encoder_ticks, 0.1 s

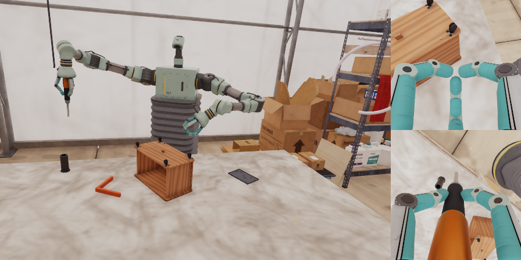R joints 120 59 -106 68 -129 129 22, 509 -518 393, 3 -3 -100, -49 87 -4, 22, tips 0 -21 145, 15 8 145, -16 10 145. L joints 60 64 -68 120 -95 48 -104, 465 147 236, 27 -76 -59, -77 -54 34, 10, tips 0 13 132, 11 -7 133, -11 -7 133. Torso joints 394. Base. Camera 1843 399 705, -94 -13 -31, -16 99 6
3412,2725,843,2824,585,3515,2293,22,0,-21,145,15,8,145,-16,10,145,2732,2777,1275,3413,966,2590,867,10,0,13,132,11,-7,133,-11,-7,133,394,0,0,2048

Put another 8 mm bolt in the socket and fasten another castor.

3414,2724,843,2824,585,3517,2292,7,0,7,128,-19,-11,115,19,-11,115,2730,2785,1274,3406,972,2599,884,10,0,13,132,12,-7,132,-11,-7,132,394,0,0,2048
